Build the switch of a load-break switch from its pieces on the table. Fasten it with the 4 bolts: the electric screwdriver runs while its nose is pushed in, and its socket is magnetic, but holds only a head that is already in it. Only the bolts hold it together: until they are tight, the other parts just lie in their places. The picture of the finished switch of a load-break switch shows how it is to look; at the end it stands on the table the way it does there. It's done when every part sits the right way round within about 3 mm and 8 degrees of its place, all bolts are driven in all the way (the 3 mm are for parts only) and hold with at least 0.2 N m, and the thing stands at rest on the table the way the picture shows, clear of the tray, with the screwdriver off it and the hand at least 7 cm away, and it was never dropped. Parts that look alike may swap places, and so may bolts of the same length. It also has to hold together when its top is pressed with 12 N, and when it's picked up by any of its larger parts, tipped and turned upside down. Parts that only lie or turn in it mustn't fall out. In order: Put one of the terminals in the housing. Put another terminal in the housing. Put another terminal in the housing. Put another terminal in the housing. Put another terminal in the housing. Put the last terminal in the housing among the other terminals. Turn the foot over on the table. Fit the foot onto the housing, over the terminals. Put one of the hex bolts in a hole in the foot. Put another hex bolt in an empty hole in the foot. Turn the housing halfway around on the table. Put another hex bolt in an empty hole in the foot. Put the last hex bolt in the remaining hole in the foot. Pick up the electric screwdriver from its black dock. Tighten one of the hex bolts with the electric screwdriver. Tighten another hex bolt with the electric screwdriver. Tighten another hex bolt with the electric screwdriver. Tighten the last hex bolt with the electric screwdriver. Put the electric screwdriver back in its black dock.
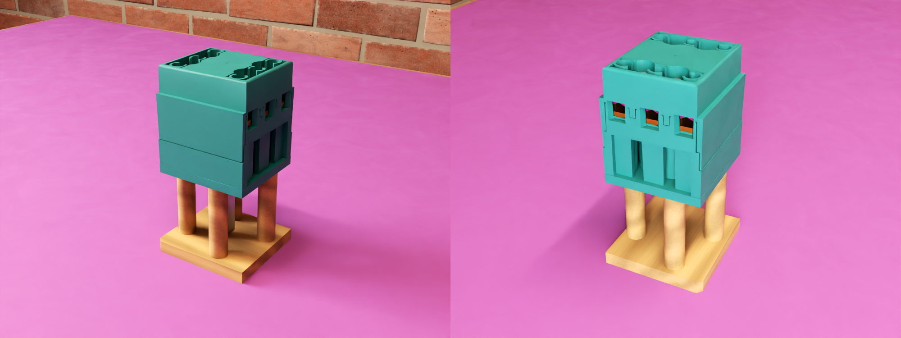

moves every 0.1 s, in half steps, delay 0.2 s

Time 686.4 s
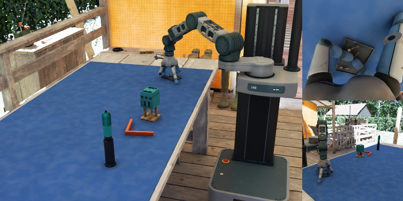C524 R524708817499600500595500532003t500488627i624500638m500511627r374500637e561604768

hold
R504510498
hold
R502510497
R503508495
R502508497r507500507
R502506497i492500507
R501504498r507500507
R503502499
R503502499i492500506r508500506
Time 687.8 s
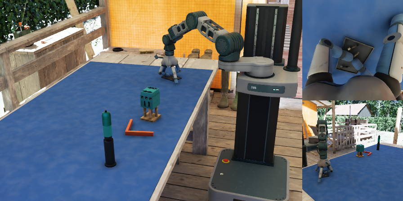C524 R525707817500600500595500532003t500489627i620500641m500511627r379500641e562603768

R500488500i493500505r507500505
R499482497i493500505r507500505
R498474499i493500505r507500505
R500468500i493500505r507500505
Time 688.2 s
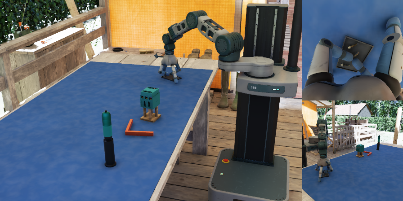C524 R525705817500600500595500532003t500489627i613500647m500511627r386500646e562602768

R502464501i493500504r507500504
R502464501r507500504
R501470498i498500501
Ri497500502r506500503
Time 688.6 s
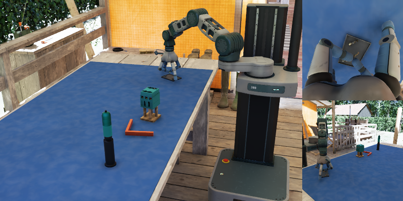C524 R525699817500600500595500531003t500489627i605500652m500511627r394500652e563599766

R501496498i496500502
Ri498500501
Rr502500501
Ri499500500
